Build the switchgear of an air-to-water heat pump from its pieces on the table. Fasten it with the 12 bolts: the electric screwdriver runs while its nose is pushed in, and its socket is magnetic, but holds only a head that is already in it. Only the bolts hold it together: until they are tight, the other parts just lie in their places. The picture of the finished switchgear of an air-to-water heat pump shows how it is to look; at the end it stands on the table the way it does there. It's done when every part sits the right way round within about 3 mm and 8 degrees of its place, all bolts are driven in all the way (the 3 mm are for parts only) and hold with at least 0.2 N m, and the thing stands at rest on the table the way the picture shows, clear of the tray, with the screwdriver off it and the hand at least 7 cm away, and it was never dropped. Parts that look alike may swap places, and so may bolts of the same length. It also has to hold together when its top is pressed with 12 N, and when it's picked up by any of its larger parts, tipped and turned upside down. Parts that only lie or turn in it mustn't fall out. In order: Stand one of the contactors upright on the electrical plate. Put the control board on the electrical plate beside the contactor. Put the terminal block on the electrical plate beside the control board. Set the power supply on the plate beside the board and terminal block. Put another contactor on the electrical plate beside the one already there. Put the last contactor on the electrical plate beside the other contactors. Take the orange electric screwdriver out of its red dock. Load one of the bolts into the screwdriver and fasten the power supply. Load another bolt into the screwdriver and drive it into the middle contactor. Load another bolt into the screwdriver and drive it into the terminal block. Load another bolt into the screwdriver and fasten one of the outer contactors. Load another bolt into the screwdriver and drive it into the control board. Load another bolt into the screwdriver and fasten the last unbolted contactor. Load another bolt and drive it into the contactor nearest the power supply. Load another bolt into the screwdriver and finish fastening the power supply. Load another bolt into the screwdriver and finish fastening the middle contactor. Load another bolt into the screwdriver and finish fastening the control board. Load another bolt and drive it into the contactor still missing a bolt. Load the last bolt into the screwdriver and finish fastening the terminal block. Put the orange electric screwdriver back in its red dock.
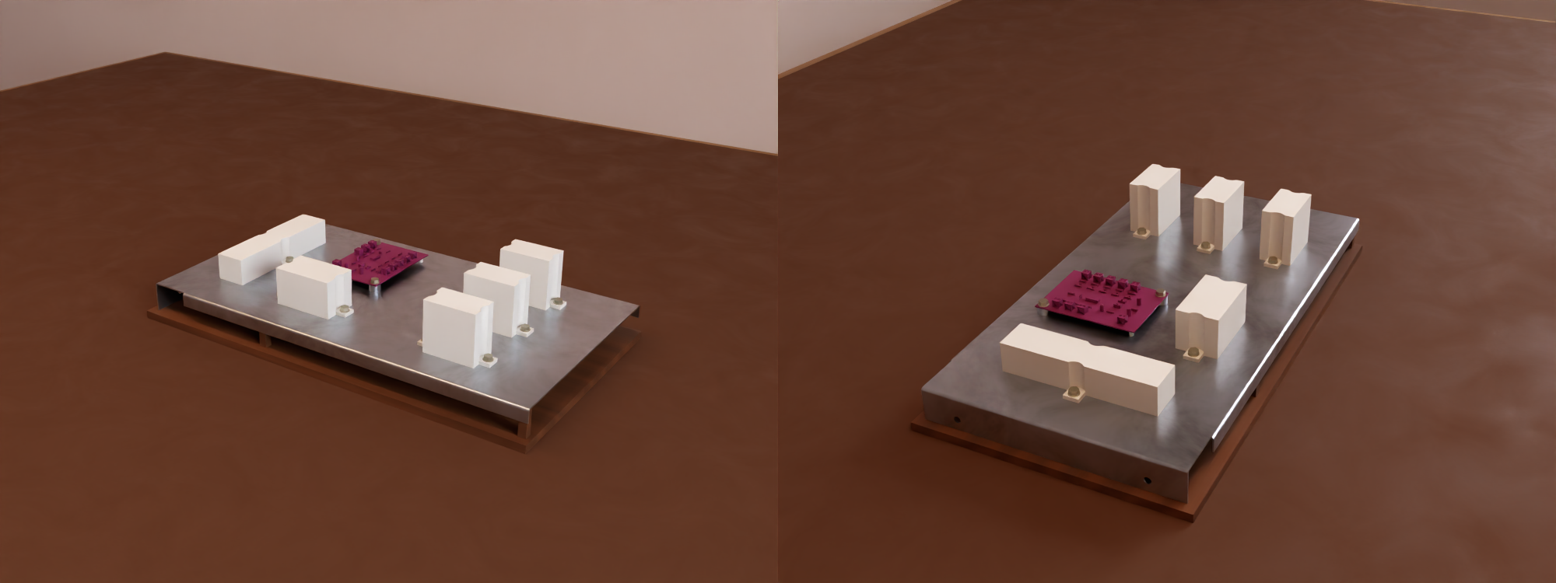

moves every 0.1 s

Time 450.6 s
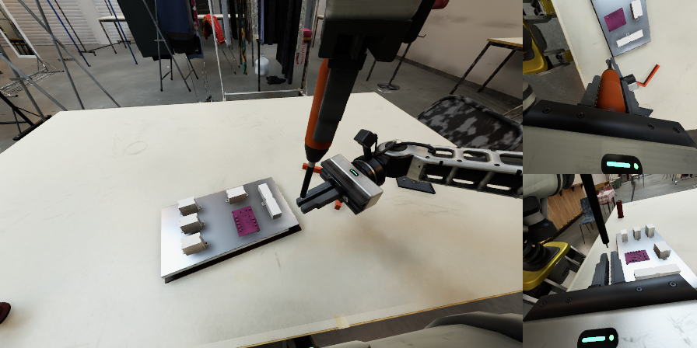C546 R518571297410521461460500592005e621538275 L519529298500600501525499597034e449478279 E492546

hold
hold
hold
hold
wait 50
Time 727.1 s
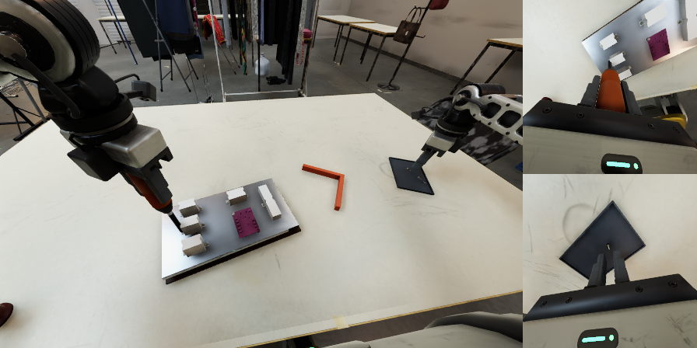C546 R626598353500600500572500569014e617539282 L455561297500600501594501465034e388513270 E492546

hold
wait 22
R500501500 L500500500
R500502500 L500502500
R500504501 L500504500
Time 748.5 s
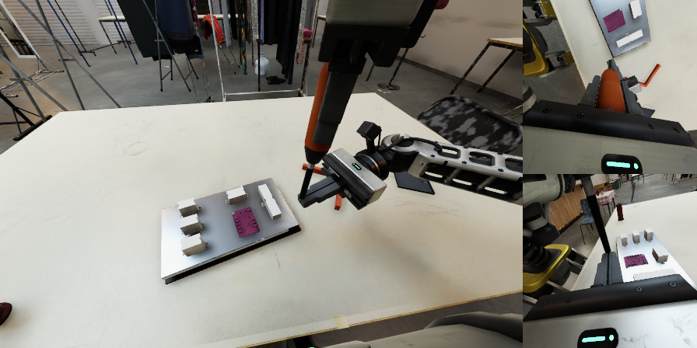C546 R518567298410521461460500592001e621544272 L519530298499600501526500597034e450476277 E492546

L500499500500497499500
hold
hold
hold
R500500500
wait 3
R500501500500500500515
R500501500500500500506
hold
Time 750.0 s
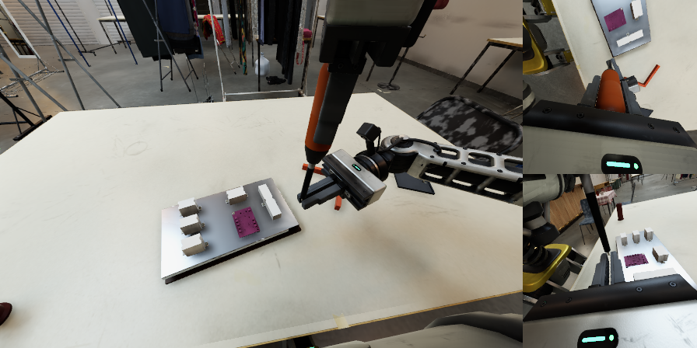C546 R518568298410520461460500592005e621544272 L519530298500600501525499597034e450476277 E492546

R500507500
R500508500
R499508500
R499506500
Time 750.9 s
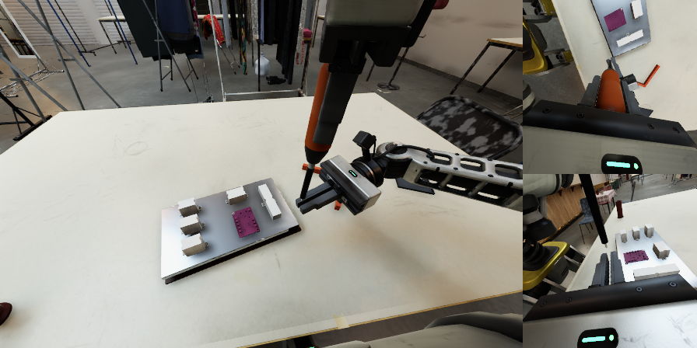C546 R518572298410521461460500592005e621545273 L519530298500600501525500597034e450476277 E492546

hold
hold
hold
hold
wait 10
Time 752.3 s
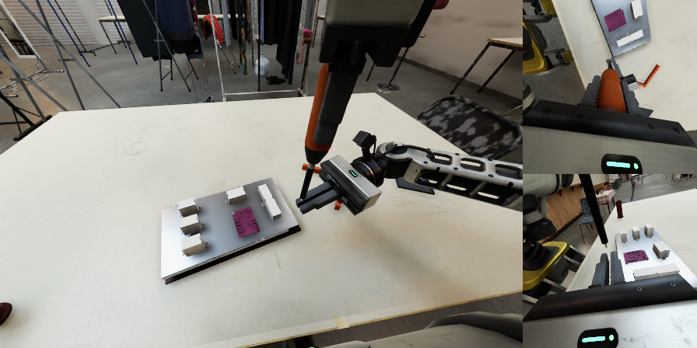C546 R518572298410521461460500592005e621545273 L519530298500600501525500597034e450476277 E492546

hold
hold
hold
hold
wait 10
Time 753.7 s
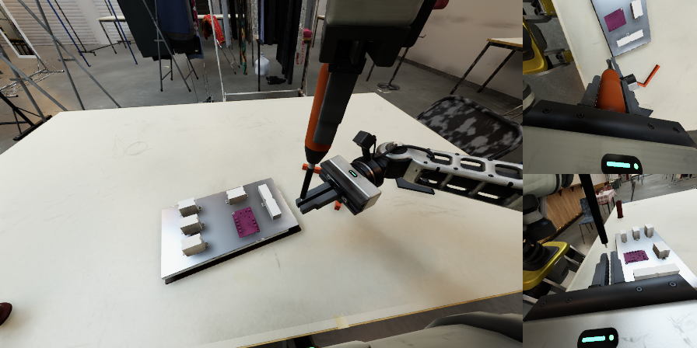C546 R518572298410521461460500592005e621545273 L519530298500600501525500597034e450476277 E492546

hold
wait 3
R505500502 L494503500500502500500
R512501505500500500505 L487507499500504500500
R523502510499501497500 L478515500500506500500
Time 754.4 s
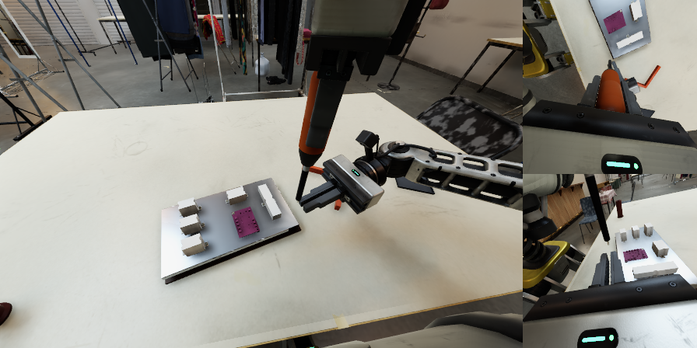C546 R521572299410521461461500592010e621545272 L516531297500600501528499596034e447477277 E492546

R533504514498501493500 L470522501500509500500
R541508518495503486500 L466527500500510501500
R545511519493505480500 L467528500499510501500
R549512519493506477500 L476525500499507500500
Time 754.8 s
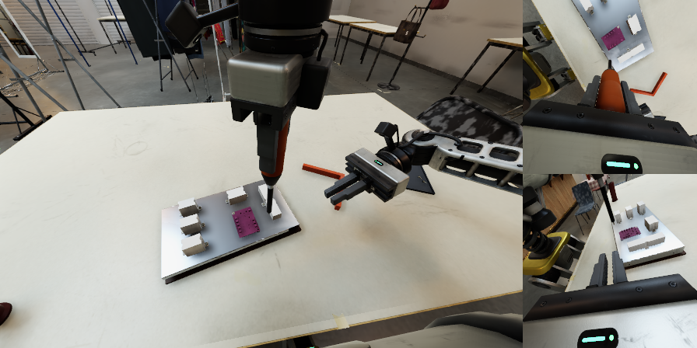C546 R538575306414535464466513593010e624540267 L503543298500600501541500591034e433481280 E492546

R551511519492507476500 L485520500500504500500
R552511520493509475500 L493513499
R553511521494511475500 L498506500
R553510522494512476500 L500501500
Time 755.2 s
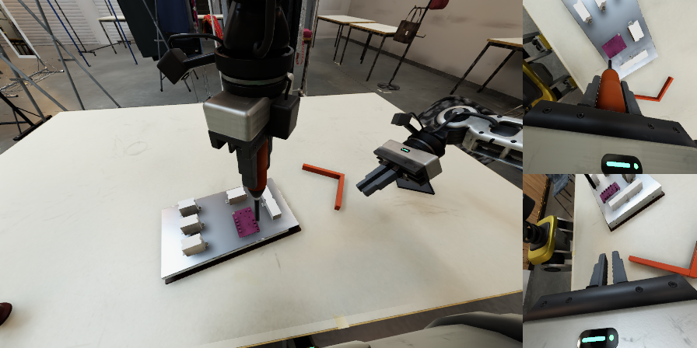C546 R561580315427561469488532594010e625536264 L498549298500600501544500590034e429484281 E492546

R552510522495512476500
R551510522496513476500
R551511521497515476500
R551510521498516477500
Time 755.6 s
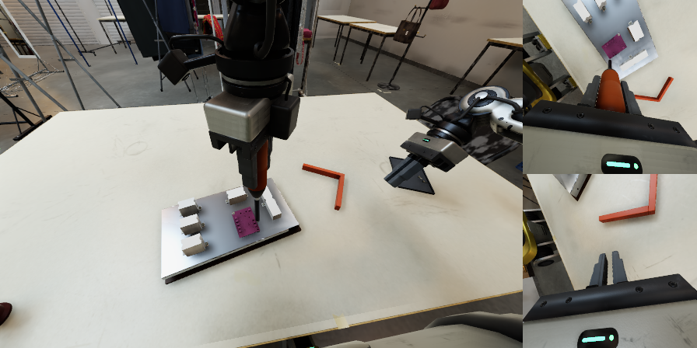C546 R583584324447582478520538591010e625535265 L499550298500600501544500590034e429484281 E492546

R552510522500516477500
R551510523501516478500
R550511522502517479500e498498507
R551510522503518479500
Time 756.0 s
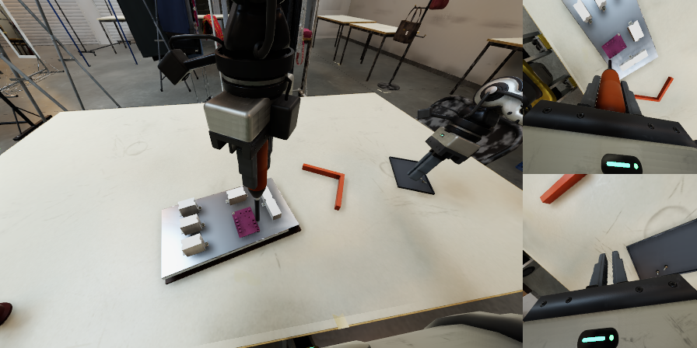C546 R606589333471595488552526581010e624535268 L499550298500600501544500590034e429484281 E492546

R551508523504518479500
R545510521505516482500
R537513517505514485500
R525515511504509490500
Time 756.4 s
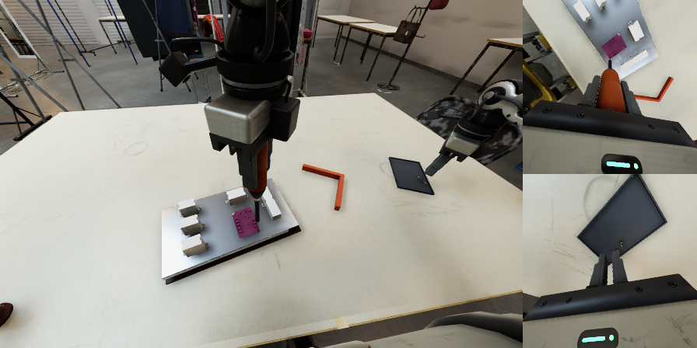C546 R625593342495600498575505566010e623536271 L499550298500600501544500590034e429484282 E492546

R513515506502504494500
R505511503
R500506502
R499502501501500500500
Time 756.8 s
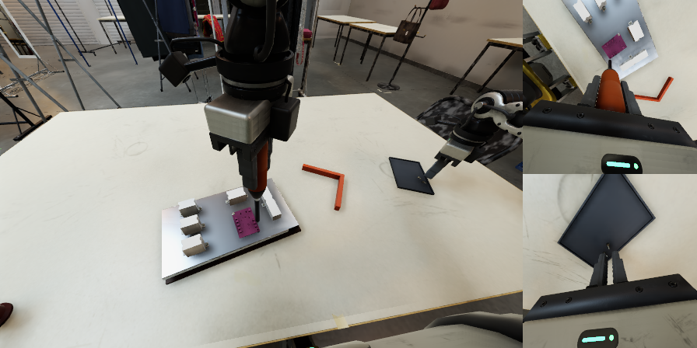C546 R629598343500600500577500563010e623537272 L499550298500600501544500590034e429484282 E492546

hold
R500500500
hold
hold
hold
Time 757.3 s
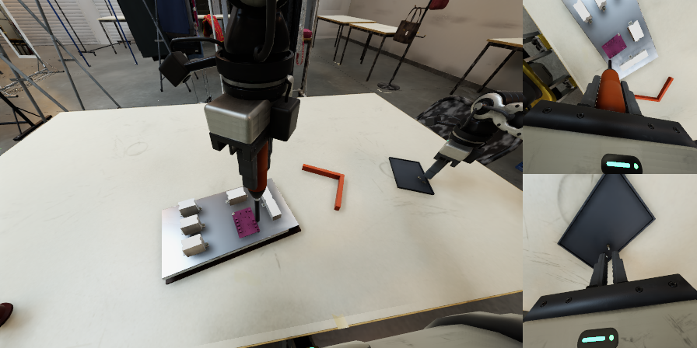C546 R629598343500600500577500563010e623537271 L499550298500600501544500590034e429484282 E492546

hold
hold
hold
hold
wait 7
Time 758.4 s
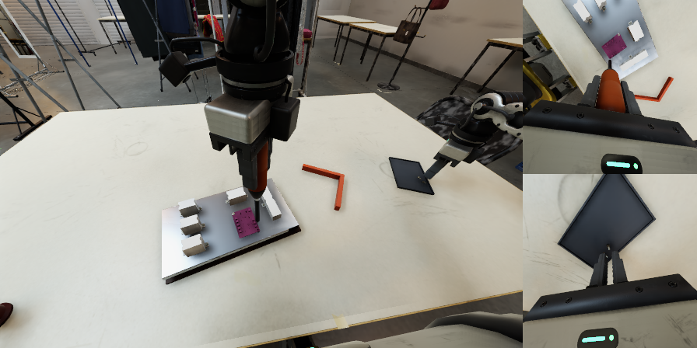C546 R629598343500600500577500563010e623537271 L499550298500600501544500590034e429484282 E492546

hold
hold
hold
hold
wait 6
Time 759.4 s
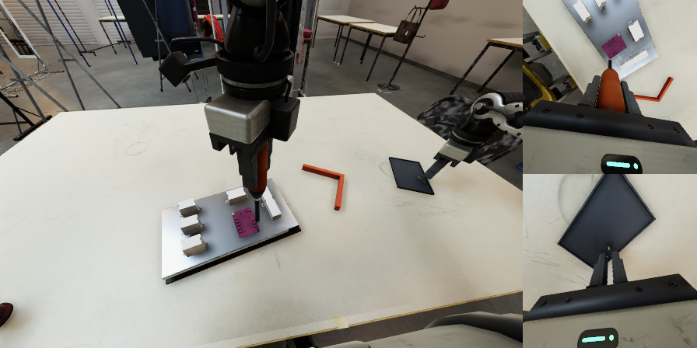C546 R629598343500600500577500563010e623537271 L499550298500600501544500590034e429484282 E492546

hold
hold
hold
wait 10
L500500500
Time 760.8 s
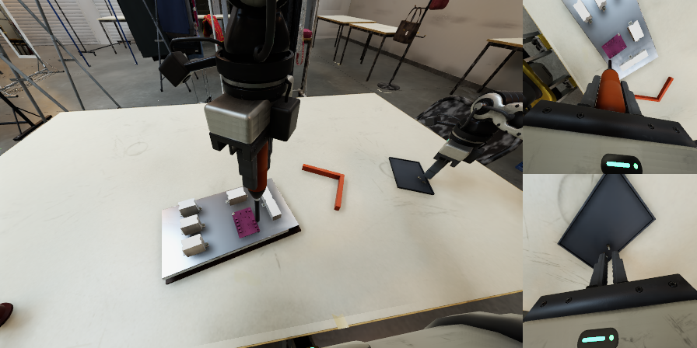C546 R629598343500600500577500563010e623537271 L499550298500600501544500590034e429484282 E492546

L500502500
L500505500
L500510500
L501514499
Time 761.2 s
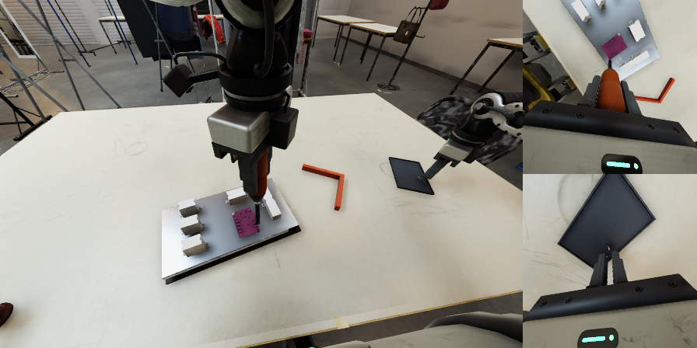C546 R629598343500600500577500563010e623537271 L499554298500600501544500590034e429485282 E492546

L500514499
L500512499
L500509500e501502500
L500505500
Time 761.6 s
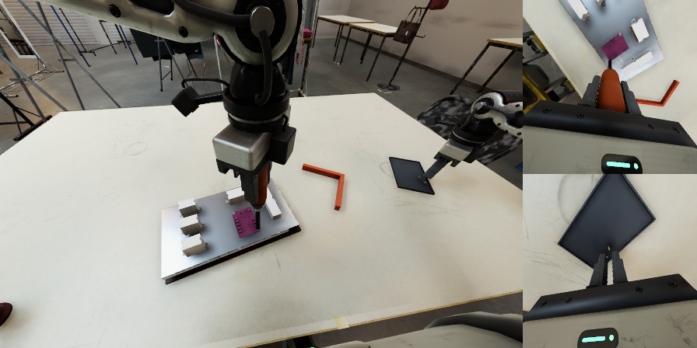C546 R629598343500600500577500563010e623537271 L499558298500600501544500590034e430486284 E492546

L499503500
L499502501
L499502501
L500502500
hold
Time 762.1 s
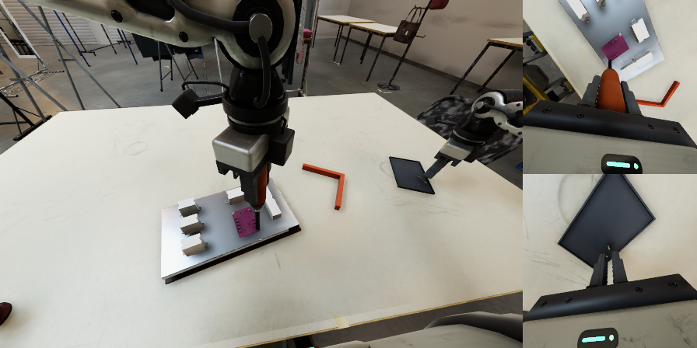C546 R629597344500600500577500563010e623537271 L499559298500600500544500590034e430486284 E492546

L500502500500501500500
hold
hold
hold
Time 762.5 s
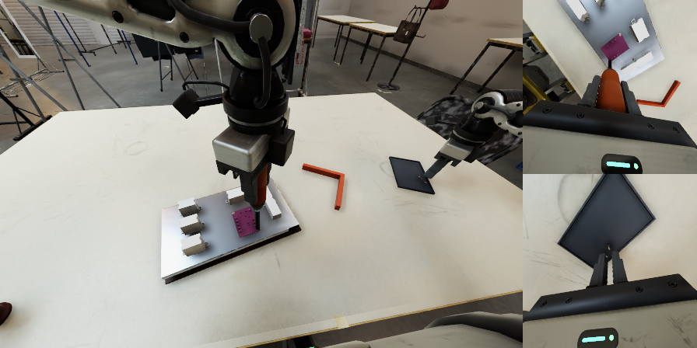C546 R629597343500600500577500563010e623537272 L499559298500600500545500589034e430486284 E492546

hold
hold
hold
L500500500
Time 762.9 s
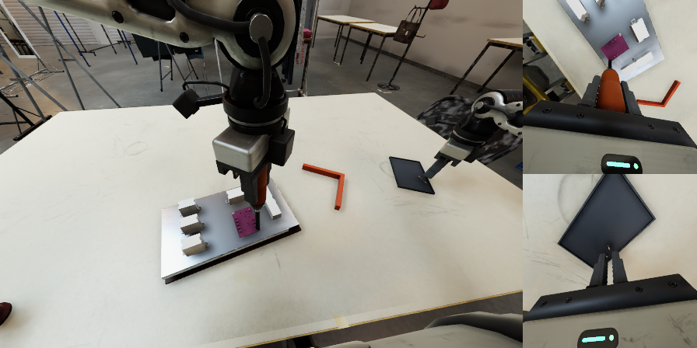C546 R629597344500600500577500563010e623537272 L499559298500600500545500589034e430486284 E492546

L500499500
L500498500
hold
L500499500
L500501500
L499502500
L499502500
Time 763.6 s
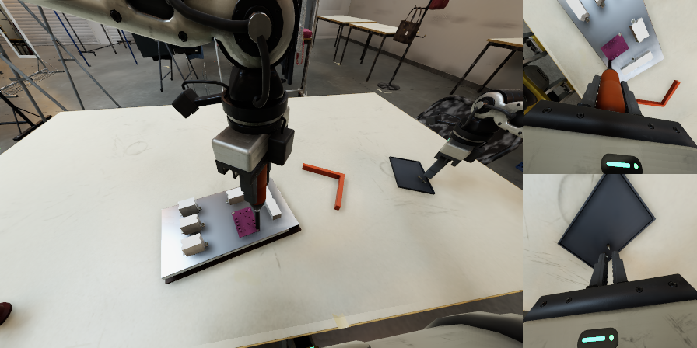C546 R629597344500600500577500563010e623537272 L498559298500600500545500589034e430486284 E492546

hold
hold
L500502500
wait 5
L500501500
L500499500
L500498500
hold
L500499500
L500500500
L499501500
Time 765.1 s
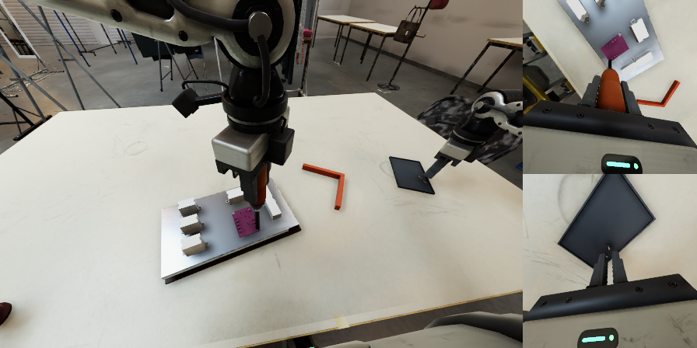C546 R629597343500600500577500563010e623537271 L498559298500600500545500589034e430486284 E492546

L500502500
hold
L500502500
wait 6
L500501500
L500499500
L499498500
